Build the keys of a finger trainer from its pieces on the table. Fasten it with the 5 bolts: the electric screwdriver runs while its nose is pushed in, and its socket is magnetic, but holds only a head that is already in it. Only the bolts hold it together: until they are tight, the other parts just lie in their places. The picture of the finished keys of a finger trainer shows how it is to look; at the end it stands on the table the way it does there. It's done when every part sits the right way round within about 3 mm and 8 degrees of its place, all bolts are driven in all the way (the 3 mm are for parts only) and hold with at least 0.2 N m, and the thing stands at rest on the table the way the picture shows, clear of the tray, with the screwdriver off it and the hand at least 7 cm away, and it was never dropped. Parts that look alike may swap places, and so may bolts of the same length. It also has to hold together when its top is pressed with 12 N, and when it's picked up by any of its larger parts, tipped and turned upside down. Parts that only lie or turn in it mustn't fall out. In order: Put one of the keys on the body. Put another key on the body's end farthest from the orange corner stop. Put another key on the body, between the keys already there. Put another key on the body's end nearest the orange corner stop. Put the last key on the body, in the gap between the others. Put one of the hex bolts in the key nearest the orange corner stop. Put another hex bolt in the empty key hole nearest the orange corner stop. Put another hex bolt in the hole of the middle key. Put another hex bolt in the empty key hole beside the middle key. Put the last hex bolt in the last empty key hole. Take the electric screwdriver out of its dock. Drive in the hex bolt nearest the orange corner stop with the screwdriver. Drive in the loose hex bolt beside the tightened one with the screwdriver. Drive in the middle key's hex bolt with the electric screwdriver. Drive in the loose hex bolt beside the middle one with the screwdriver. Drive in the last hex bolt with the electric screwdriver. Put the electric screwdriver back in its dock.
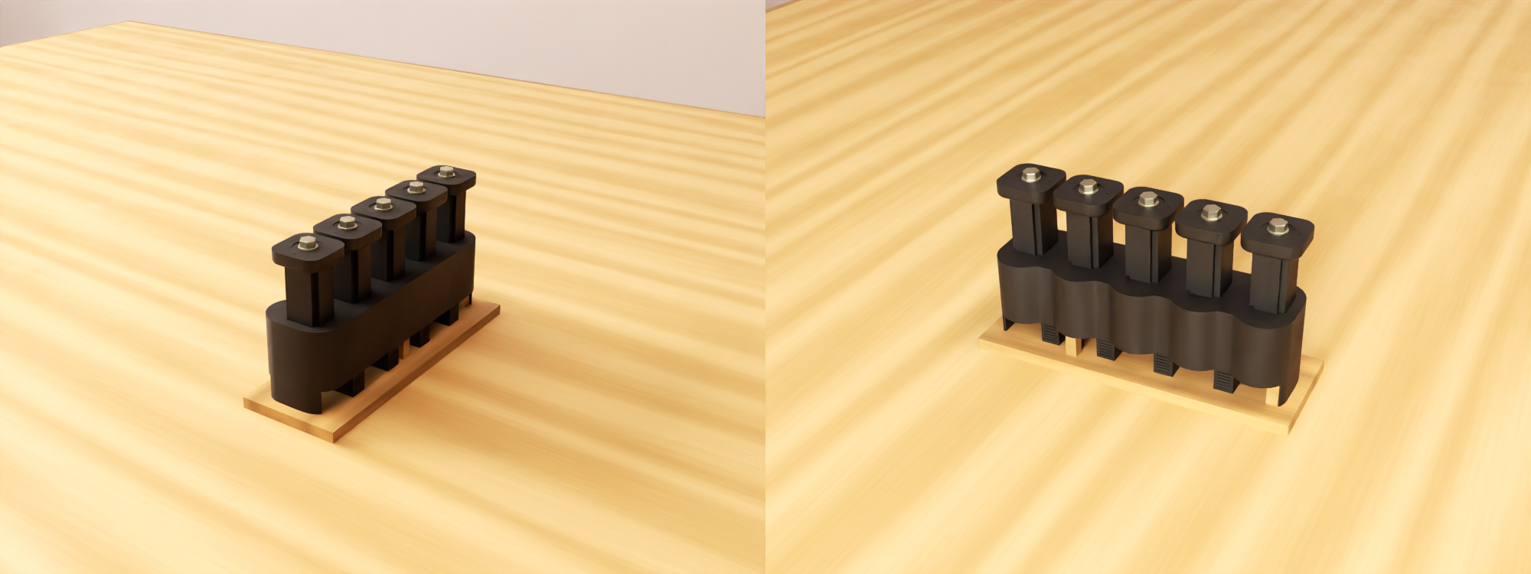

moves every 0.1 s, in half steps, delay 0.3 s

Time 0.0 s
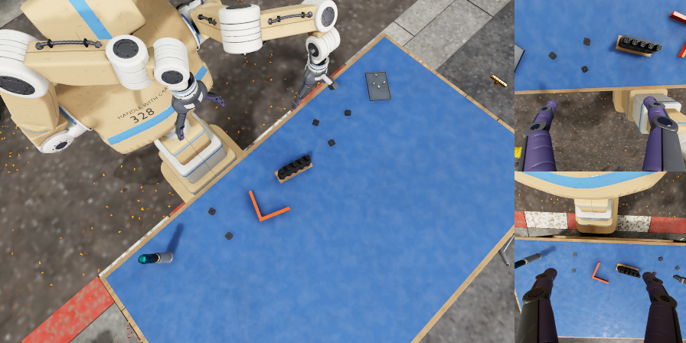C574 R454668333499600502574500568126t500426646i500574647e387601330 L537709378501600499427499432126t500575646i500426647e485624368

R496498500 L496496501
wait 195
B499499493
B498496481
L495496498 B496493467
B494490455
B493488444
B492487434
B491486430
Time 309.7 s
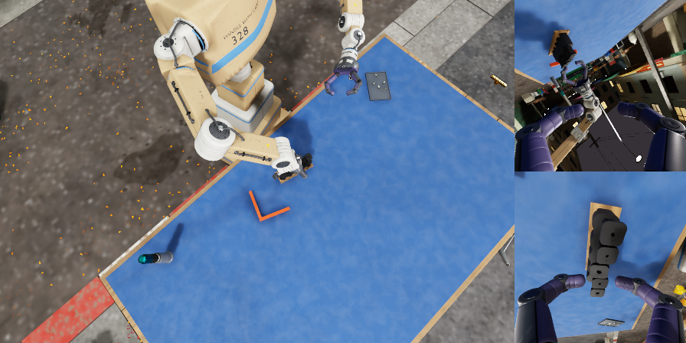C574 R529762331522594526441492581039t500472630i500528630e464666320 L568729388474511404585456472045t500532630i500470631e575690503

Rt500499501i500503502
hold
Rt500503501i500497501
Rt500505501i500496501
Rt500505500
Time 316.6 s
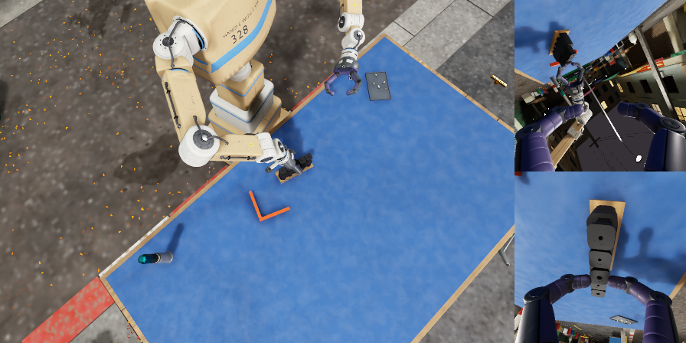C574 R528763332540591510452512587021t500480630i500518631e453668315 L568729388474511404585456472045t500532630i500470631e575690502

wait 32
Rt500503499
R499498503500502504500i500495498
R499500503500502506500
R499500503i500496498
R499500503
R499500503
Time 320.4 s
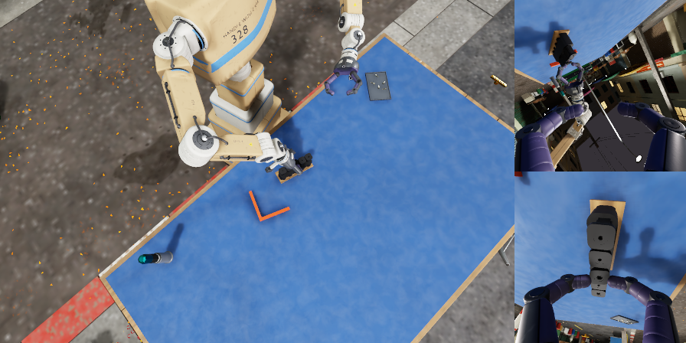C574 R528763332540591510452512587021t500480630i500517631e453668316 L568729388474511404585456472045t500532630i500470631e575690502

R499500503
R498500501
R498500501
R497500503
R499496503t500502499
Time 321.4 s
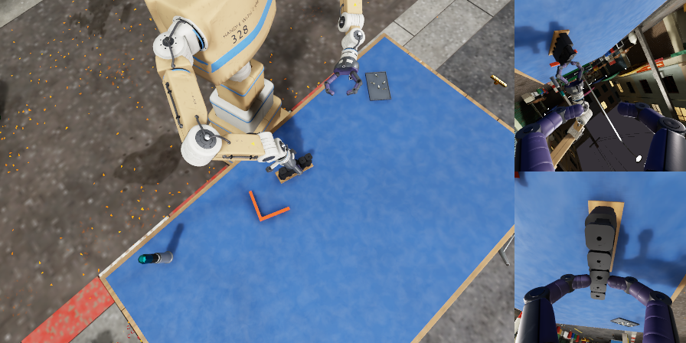C574 R528764332538592510452511587021t500480630i500518631e454668316 L568729388474511404585456472045t500532630i500470631e575690502

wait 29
Rt500503499
hold
hold
hold
hold
R498496501502498495500
R497496499502498493500
R497496499500498496500
R500498500
R503498501501500502500
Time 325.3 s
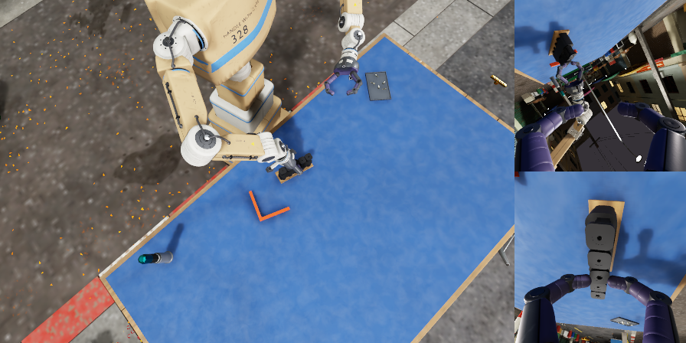C574 R528764332539591510452511587021t500480630i500518631e453669316 L568729388474511404585456472045t500532630i500470631e575690502

R503498501500500504500
R503496501498500505500i500496499
R501498502499500509500
R501498502503500514500
R501498502504500516500i500495498
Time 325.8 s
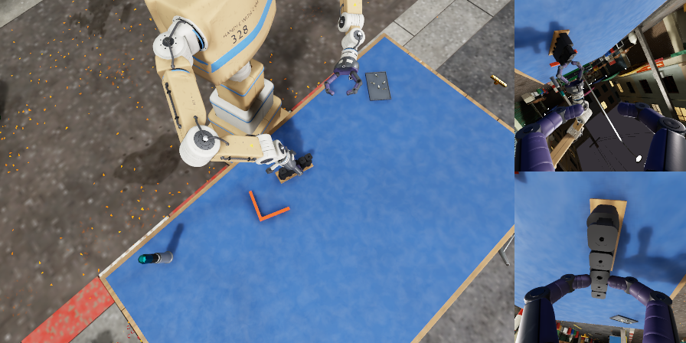C574 R529764332540591511451510587021t500480630i500518631e454669316 L568729388474511404585456472045t500532630i500470631e575690502

R499498503504500516500
R499498503503500512500i500495498
hold
R496498501
R496498501t500503499
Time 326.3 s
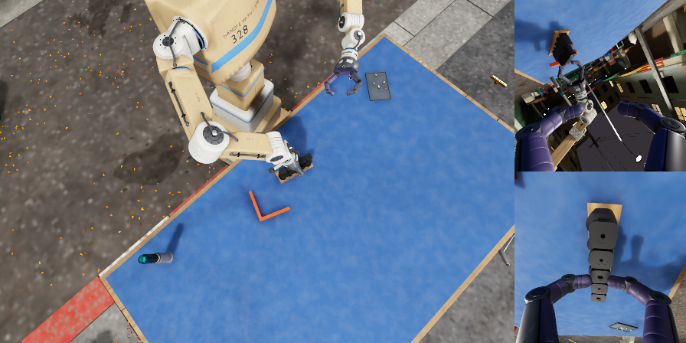C574 R529764332529595513451503587019t500481630i500517631e460667318 L568729388474511404585456472045t500532630i500470631e575690502

hold
hold
hold
hold
hold
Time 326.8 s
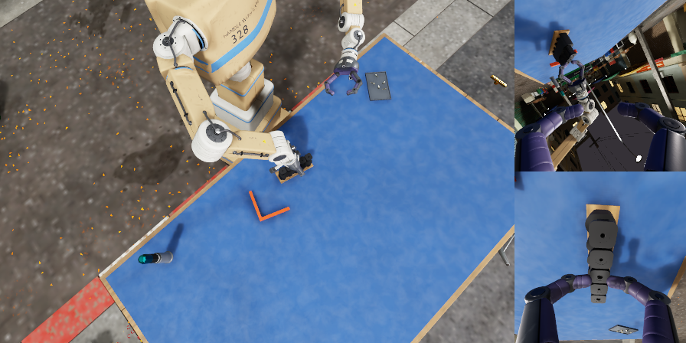C574 R529764332526595514451501587019t500481630i500516631e462667319 L568729388474511404585456472045t500532630i500470631e575690502

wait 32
Rt500502499i500496499
Rt500500499i500500499
Rt500497500i500505500
Rt500496500i500506500
Ri500507500
Ri500504500
Ri500501500
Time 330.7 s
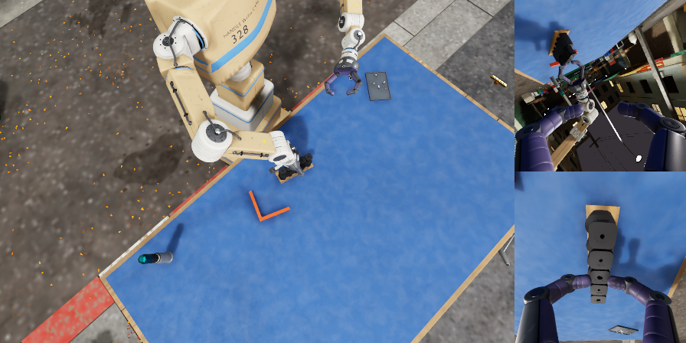C574 R529765332526596514451501587022t500479630i500518630e462667319 L568729388474511404585456472045t500532630i500470631e575690502

hold
Rt500495500i500505500
hold
hold
hold
hold
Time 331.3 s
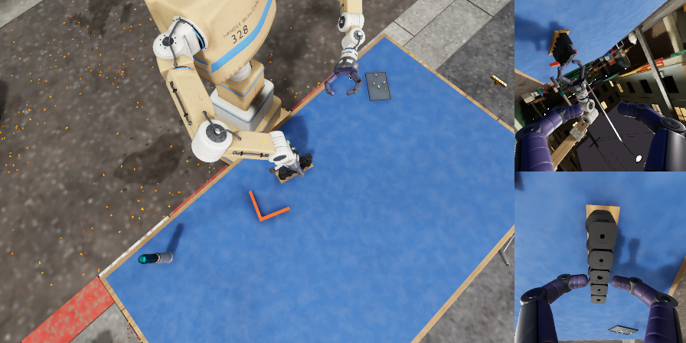C574 R529765332526595514451501587034t500474630i500524631e462667319 L568729388474511404585456472045t500532630i500470631e575690502

R499496503
R499492503
R498484501
R498476501
R498472501
R498474501
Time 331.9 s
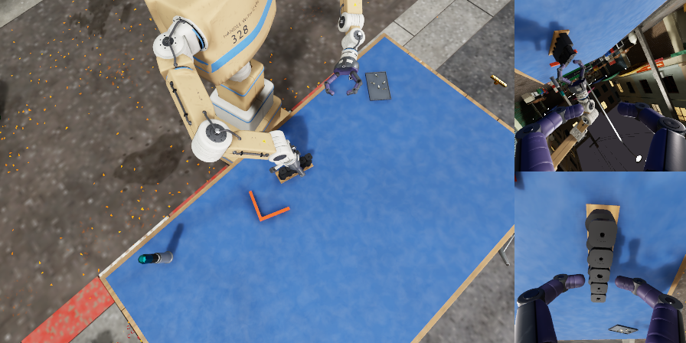C574 R529764332526595514451501587040t500471630i500528631e462667319 L568729388474511404585456472045t500532630i500470631e575690502

R496478501
R497484503
R499492503
hold
hold
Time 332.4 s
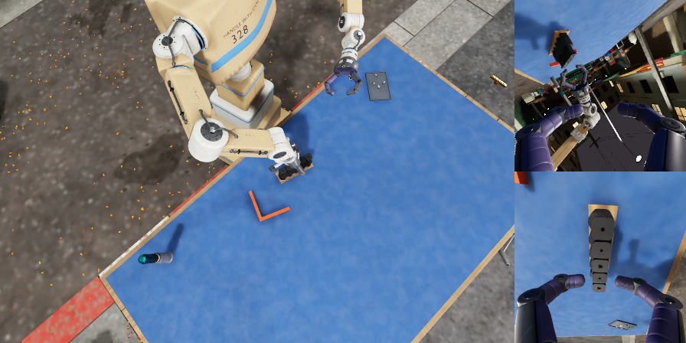C574 R529758332527595514451501587040t500471630i500528631e460664318 L568729388474511404585456472045t500532630i500470631e575690502

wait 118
R499494503
R499486503
R498478501
R499468503
R499460503
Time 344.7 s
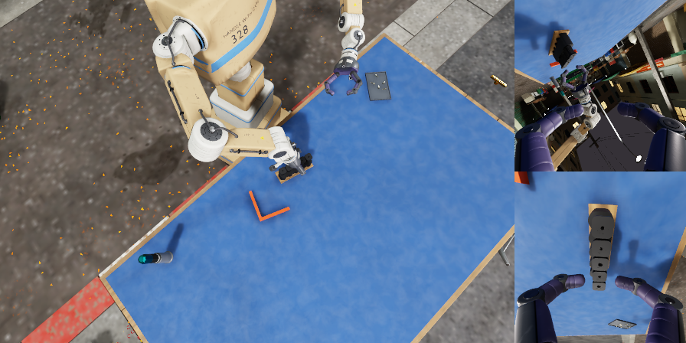C574 R529758332526595514451501587040t500471630i500528631e460663318 L568729388474511404585456472045t500532630i500470631e575690502

R499458503
R497460503
R496468501
R498478501
hold
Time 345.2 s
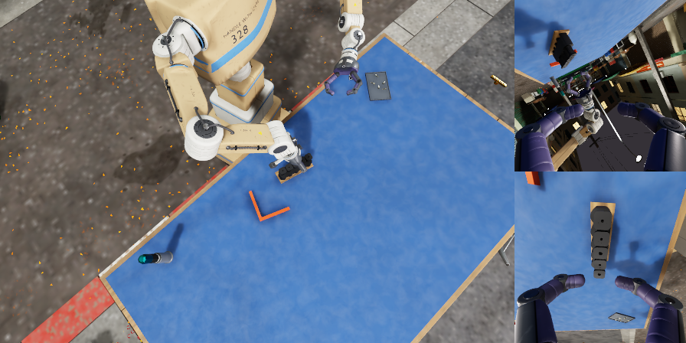C574 R529749332527595514451501587040t500471630i500528631e458659317 L568729388474511404585456472045t500532630i500470631e575690502

hold
hold
R497496503
hold
hold
hold
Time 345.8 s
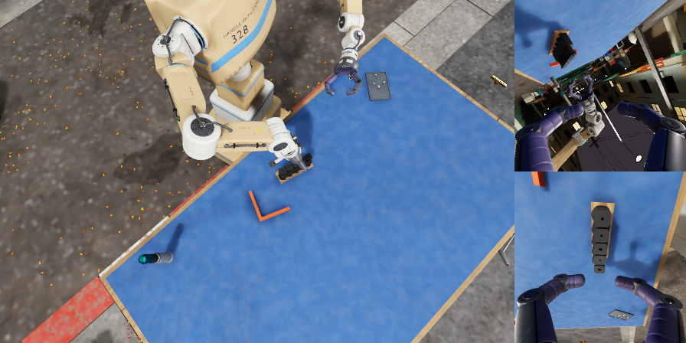C574 R529745332526595514451501587040t500471630i500528631e457656317 L568729388474511404585456472045t500532630i500470631e575690502

hold
B500500494
B500500482
R498498501 B500500468
B500500455
B500501443
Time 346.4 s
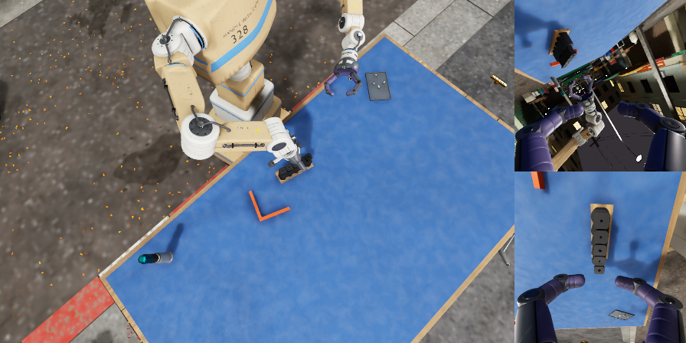C574 R527745331527595513452501588040t500471630i500528631e456656317 L567729387472511405585456470045t500532630i500470631e575690501

B499501435
B499500430
B500500428
B500501430
B500501432
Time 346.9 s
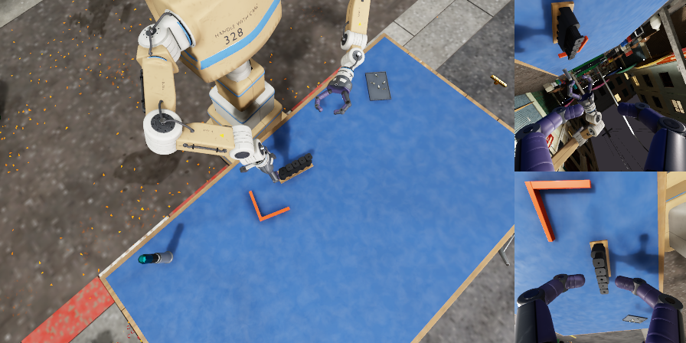C574 R502745321529595508471501596040t500471630i500528631e433656321 L553730367454511412577456454045t500532630i500470631e583690481

B500500441
B500500452
B499500464
B499500479
hold
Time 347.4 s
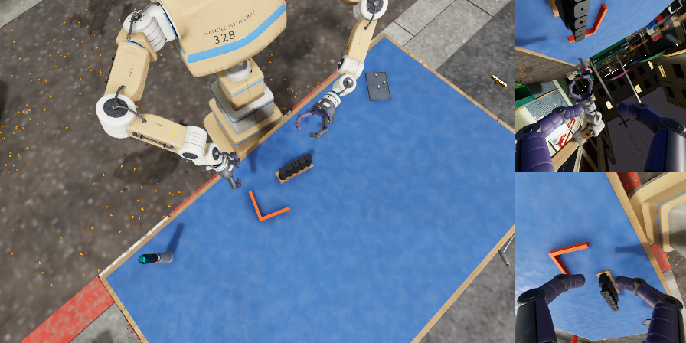C574 R471745316530595501494501600040t500471630i500528631e402656333 L531729349434511426564456437045t500532630i500470631e588690450

hold
hold
hold
hold
hold
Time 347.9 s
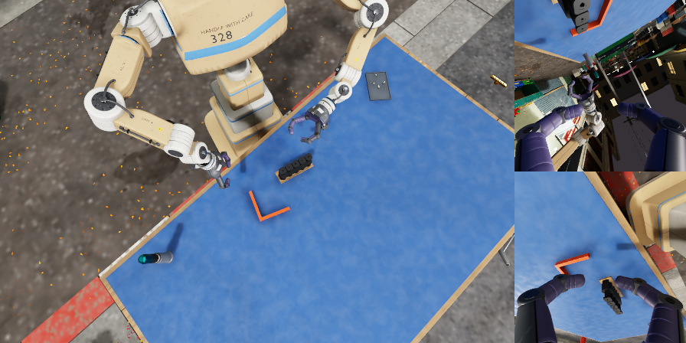C574 R464745316530595499500501600040t500471630i500528631e394656338 L525729345430511429560456433045t500532630i500470631e587690441

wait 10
Lt500501500i500501500
L502496506504500500500t500500501i500503499
L509498512512498502500t500497500i500508497
L519500520524494506500t500492497i500514494
L529502529536490509500t500487494i500520491
L543504539546488512500t500490496i500513496
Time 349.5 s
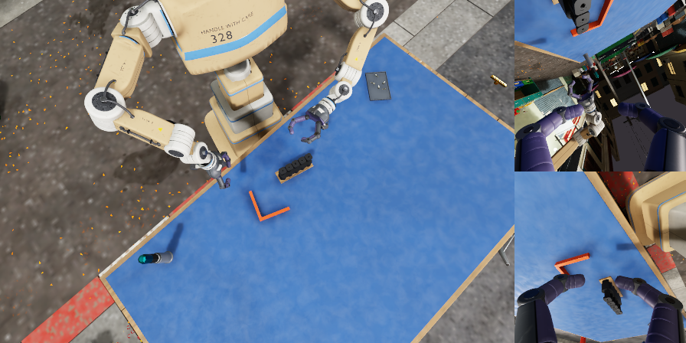C574 R464745316530595499500501600040t500471630i500528631e394656338 L526729346430512429560457433045t500532630i500470631e588689442

L553510546553484513500t500502502i500494505
L564516554560480515500t500503504
L572520557559478513500t500502503i500491505
L577520560555476513500e521458543
L578522561550476512500t500497500i500501500
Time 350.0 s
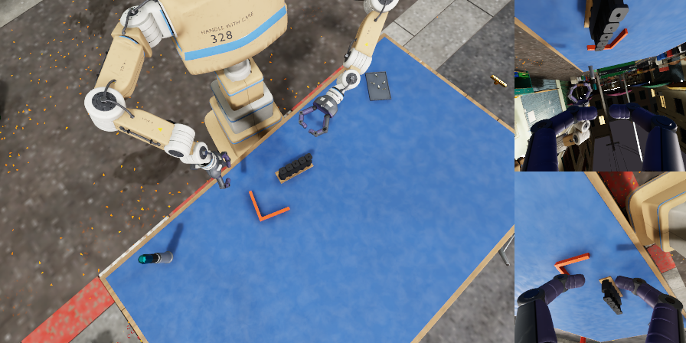C574 R464745316530595499500501600040t500471630i500528631e394656338 L535732354436531430570488430016t500520627i500487625e595681451

L581522563548474511500t500496500i500502500
L578522561544472508500t500494499i500506498
L578522561543472506500t500492497i500511495
L579524563541472505500t500489494i500517491e505476528
L579524563539470506500t500490495i500515493
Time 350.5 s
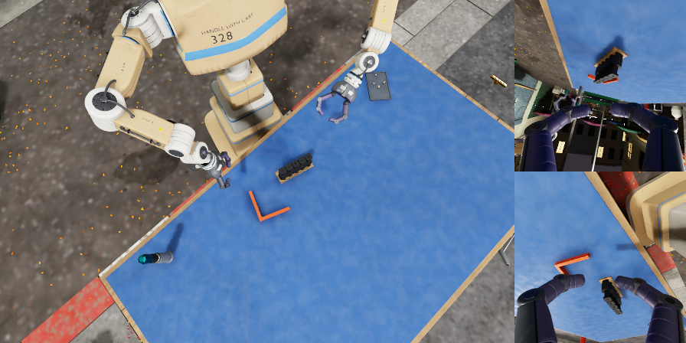C574 R464745316530595499500501600040t500471630i500528631e394657338 L556739371446556438584528453025t500521630i500479630e601671465

L577524560536468505500t500492497i500511496
L576524560536468503500t500498501i500502502
L580526565535466501500t500507505i500490507
L580526567533464502500
L582526564532462500500e500490504
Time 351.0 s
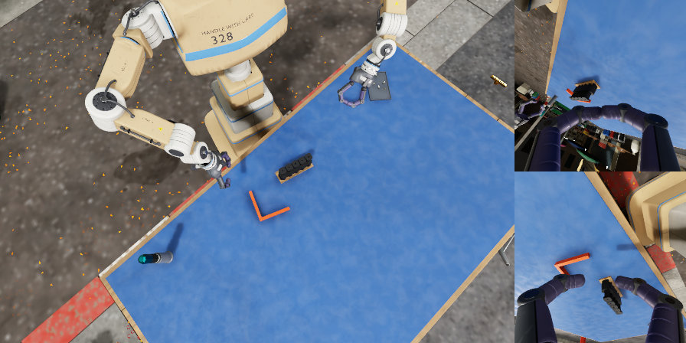C574 R464745316530595499500501600040t500471630i500528631e394657338 L578746387458574448589544491000t500509625i500495623e602667475

L578526561532460498500
L577524560532458498500
L577526560531456496500
L579524559530452495500
L577524558529448493500
